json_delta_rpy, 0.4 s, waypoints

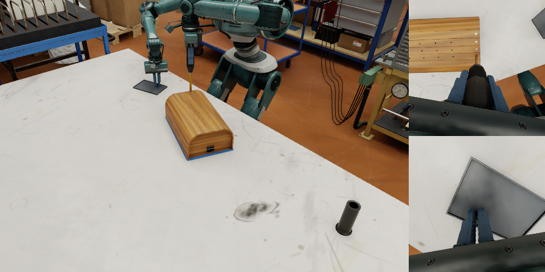R 378 -213 775, 0 0 -100, 87 -49 0, 6. L 411 89 1023, 1 0 -100, -60 -80 0, 31. Base. Camera 1225 1058 1586, -54 -59 -60, -74 67 1

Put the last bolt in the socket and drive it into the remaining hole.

{"right": {"position": {"x": 1.1, "y": 1.1, "z": 0.0}, "rotation": {"roll": 0.0, "pitch": 0.0, "yaw": -0.1}, "grip": 0.03}, "left": {"position": {"x": -0.7, "y": 0.7, "z": -4.1}, "rotation": {"roll": -0.1, "pitch": 0.1, "yaw": 0.0}, "grip": 0.00}, "base": {"forward": 0.0, "left": 0.2, "turn_left": 0.0}}
